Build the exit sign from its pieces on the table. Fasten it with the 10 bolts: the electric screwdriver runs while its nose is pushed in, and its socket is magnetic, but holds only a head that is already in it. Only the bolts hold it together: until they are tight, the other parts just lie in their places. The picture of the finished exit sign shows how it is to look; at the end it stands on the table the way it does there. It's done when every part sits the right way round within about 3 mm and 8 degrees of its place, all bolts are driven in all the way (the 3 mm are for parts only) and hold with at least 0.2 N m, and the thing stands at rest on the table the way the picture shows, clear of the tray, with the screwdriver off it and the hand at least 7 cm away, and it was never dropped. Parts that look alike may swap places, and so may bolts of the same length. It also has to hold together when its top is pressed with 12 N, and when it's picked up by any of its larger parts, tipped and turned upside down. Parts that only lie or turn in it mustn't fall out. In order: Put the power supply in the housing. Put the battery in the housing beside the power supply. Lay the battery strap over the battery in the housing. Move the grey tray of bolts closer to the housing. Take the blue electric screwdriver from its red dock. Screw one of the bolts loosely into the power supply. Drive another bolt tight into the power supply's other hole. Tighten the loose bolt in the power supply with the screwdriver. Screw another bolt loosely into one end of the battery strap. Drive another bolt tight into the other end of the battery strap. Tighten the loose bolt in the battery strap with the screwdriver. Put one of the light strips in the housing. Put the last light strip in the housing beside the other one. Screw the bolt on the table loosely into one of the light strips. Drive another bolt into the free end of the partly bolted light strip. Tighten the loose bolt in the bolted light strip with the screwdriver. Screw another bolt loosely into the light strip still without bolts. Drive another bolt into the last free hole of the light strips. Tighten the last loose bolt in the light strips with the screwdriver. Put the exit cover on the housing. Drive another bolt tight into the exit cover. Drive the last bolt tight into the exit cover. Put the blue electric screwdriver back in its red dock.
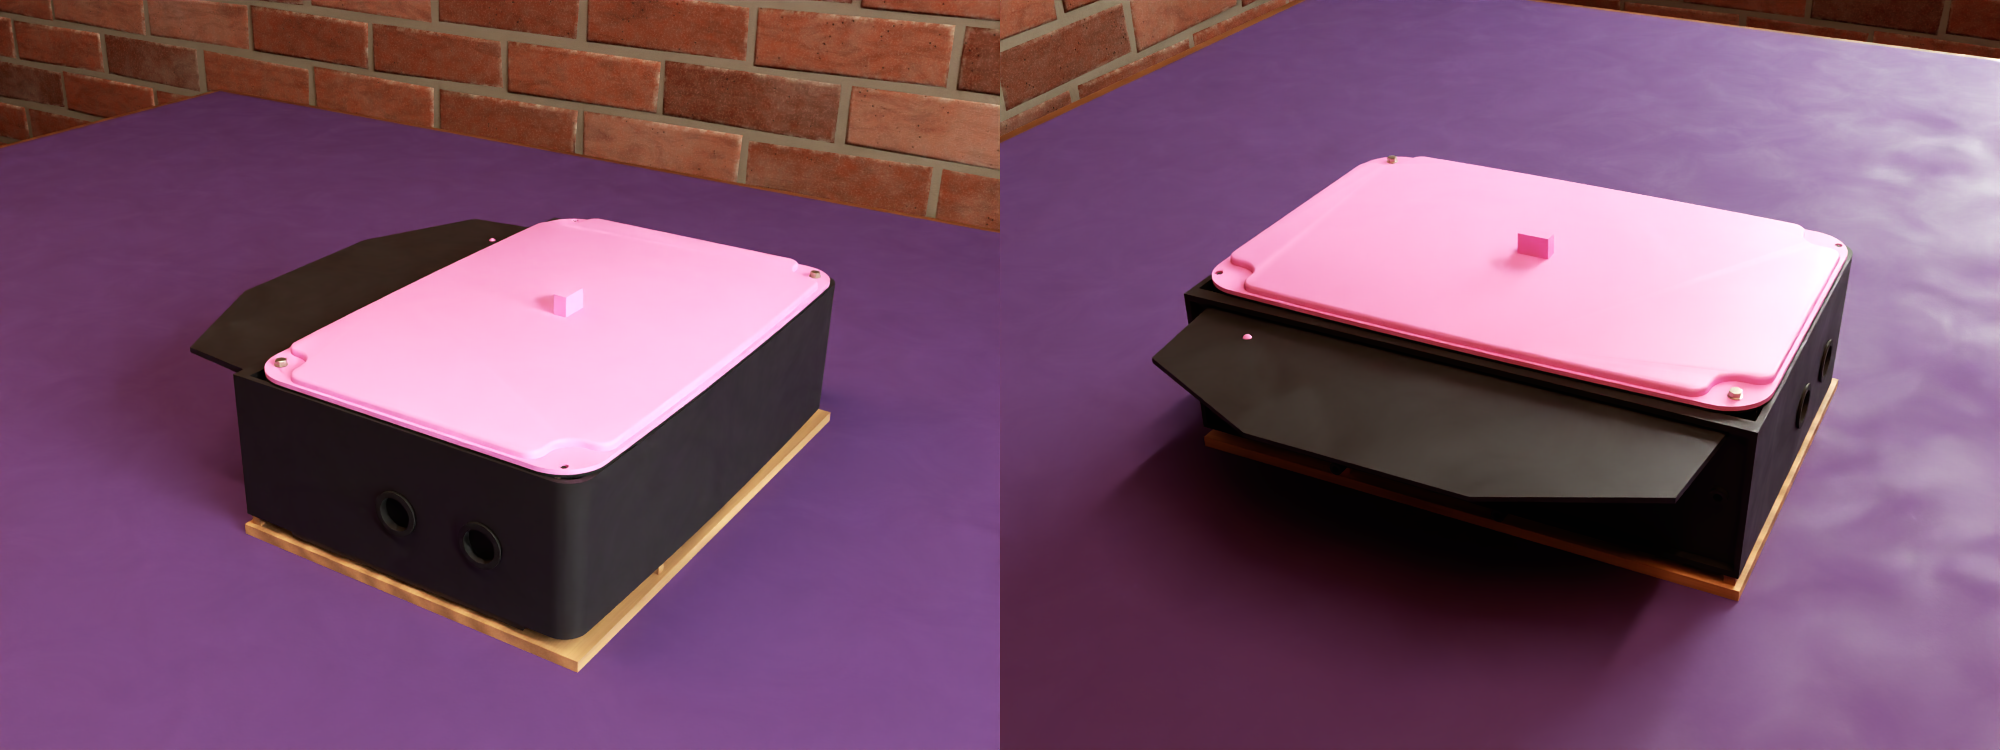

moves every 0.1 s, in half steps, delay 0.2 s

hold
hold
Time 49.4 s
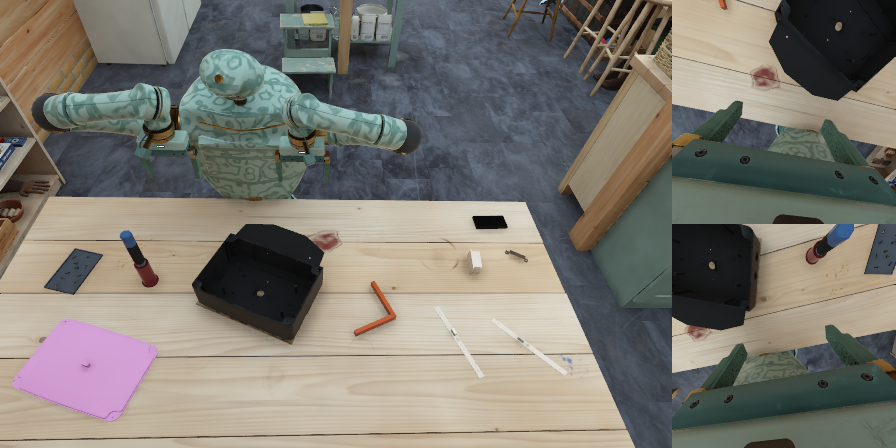C549 R401690457500600499400500498110e333655471 L485697462500600501400500497110e551667476

R499500502
hold
L499498502
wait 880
R501494503 L501496503
R501484503 L501486503e500482509
R500472504 L500472504e500464518
R499460506498500499500 L499458506498500499500e498452521
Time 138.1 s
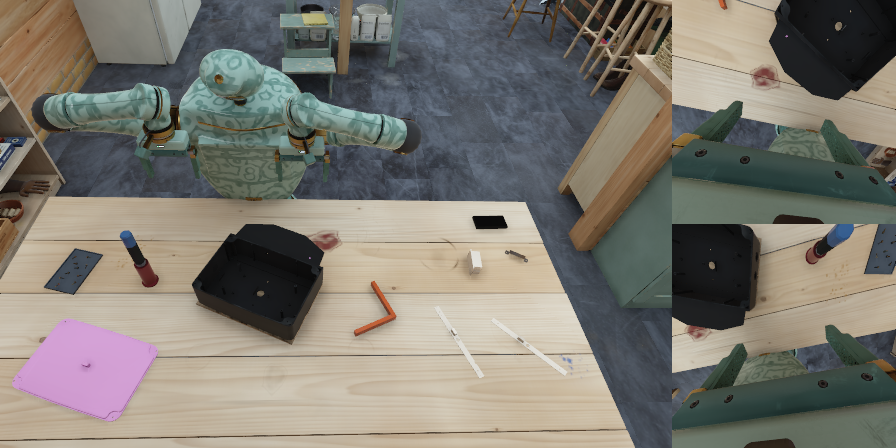C549 R401689457500600499400500498110e333654472 L485696462500600501400500497110e551665476

R500450504e502454514 L500450504e497444523
R499442502e505442516 L499442502e498434526
R499436502e505432518 L499436502e498428526
R501432503e505426518 L499432502e497424523
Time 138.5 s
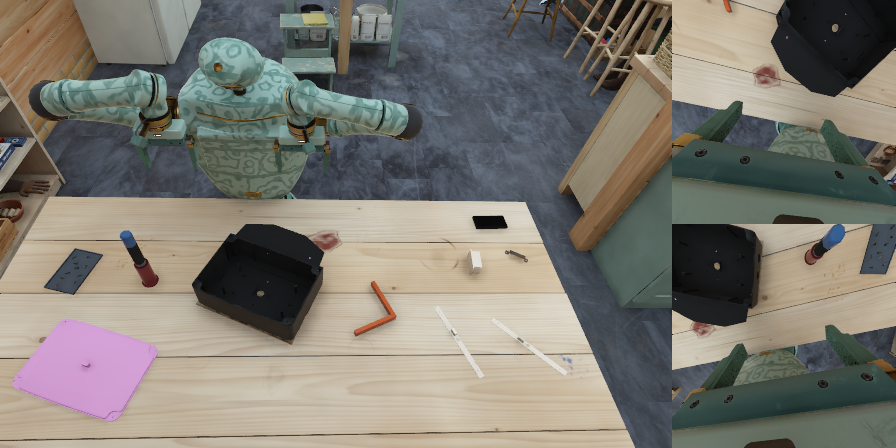C549 R401680458501600498400501498110e334644476 L485686463500600501400500497110e550652482

R500432500e504424515 L500434500e498424521
R501436498e501424512 L501436498e500424518
R500442500e499426506 L500440500e502428514
R500448500e496432503 L500446500e505432509
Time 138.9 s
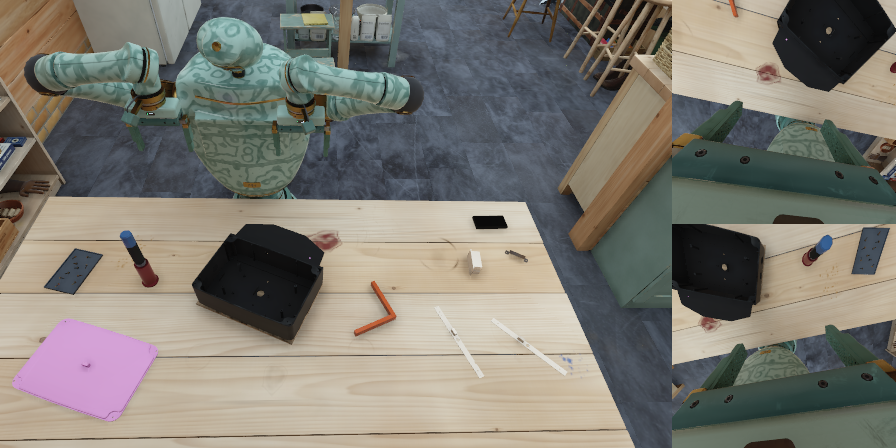C549 R401663458501600499400501498110e336629481 L485670463500600501400500497110e548637488

R498458499e495440497 L500458500e505442503
R499470497e493452492 L501470498e508454497
R500482496500500500500e493466488 L501482498e509468495
Re493480488 L501494498e508482493
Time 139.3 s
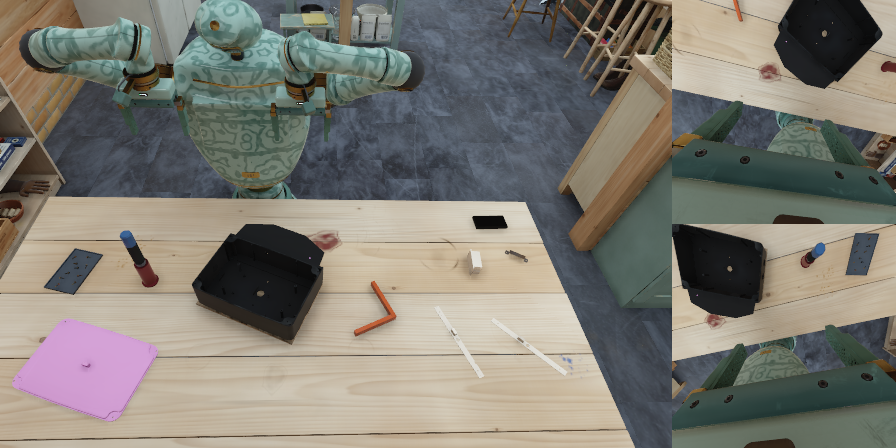C549 R401655458501600499400501498110e337619484 L485661463500600501400500497110e547626491

R500500500
hold
L500500500502500501500
hold
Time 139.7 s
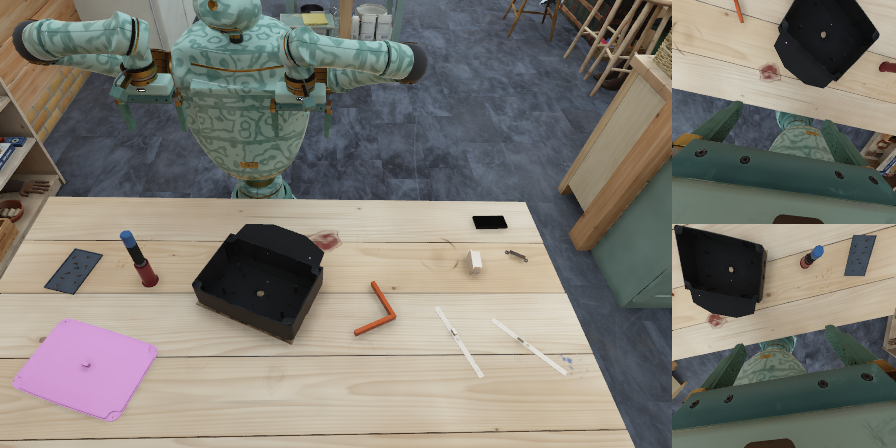C549 R401654457500600499400500498110e336617483 L485660462500600501400500497110e548624491

hold
hold
hold
hold
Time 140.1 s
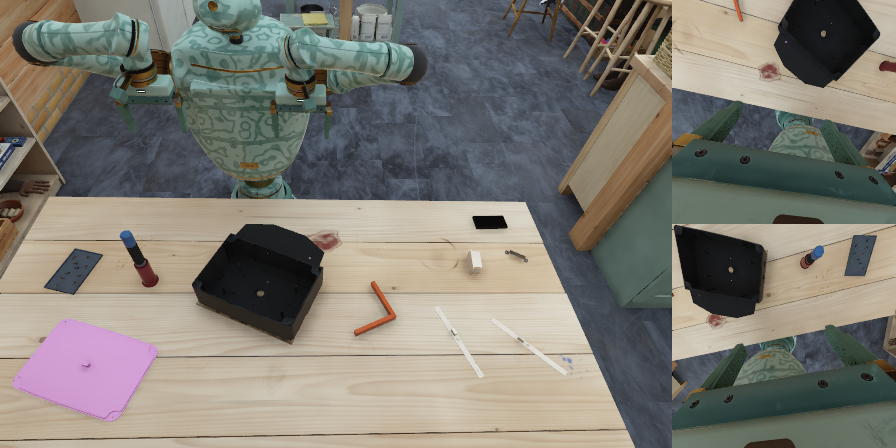C549 R401653457501600499400501498110e336617483 L485660462500600502400500497110e548624490

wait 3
L497498501
L494500504501498503500
L488502505503498508500
L483506507505498512500e504508497
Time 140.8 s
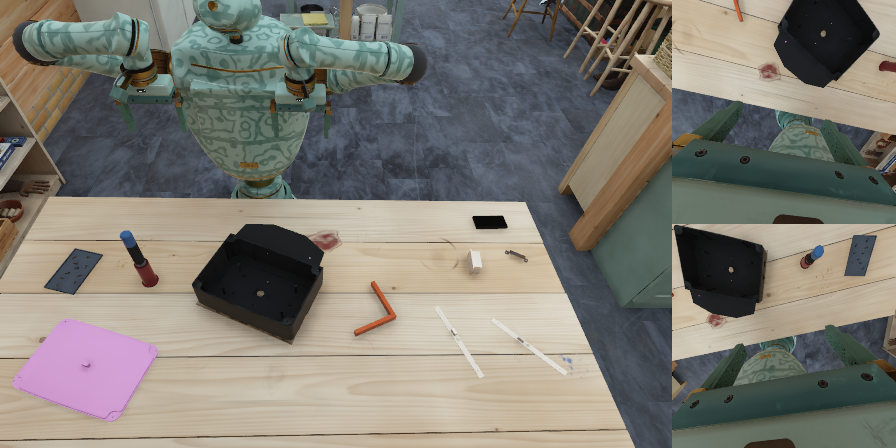C549 R401653457501600499400501498110e336617483 L485660462499600502400499496110e548624490

L476506508508496515500
L470506512511494519500e503514495
L463506515514492522500
L457502519516488526500e506520492
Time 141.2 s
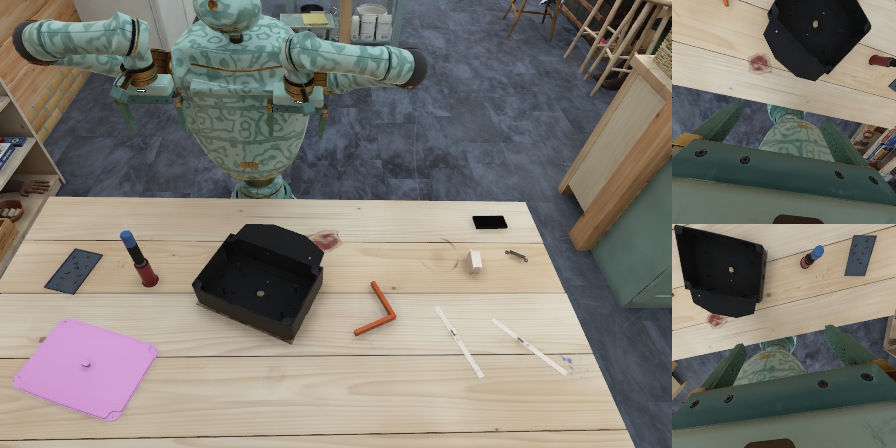C549 R401654457501600499400501498110e336617483 L478662465486599509401487492110e548627489

L451498523521486530500
L445492526526484533500e506526492
L442486527533480536500
L438476525539476539500e508532493
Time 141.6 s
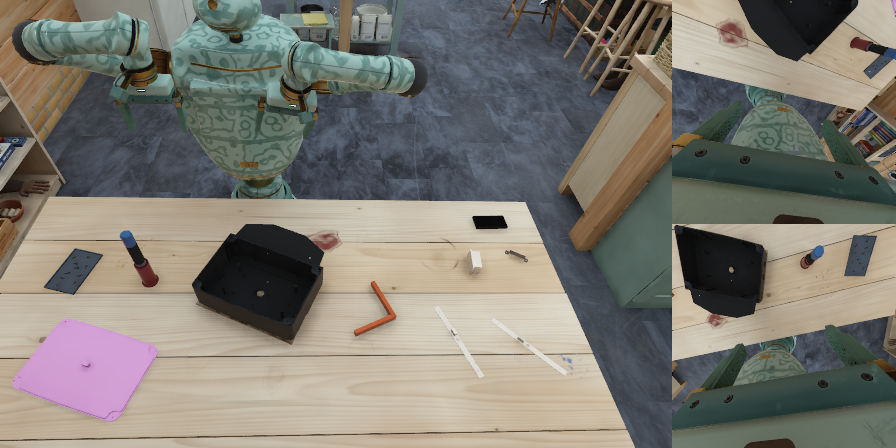C549 R401653457501600499400500498110e336617483 L469662469466592521407470480110e549632487

L438464527544472542500
L438450525550468543500
L439436519561466543500e510540494
L445424507570464543500
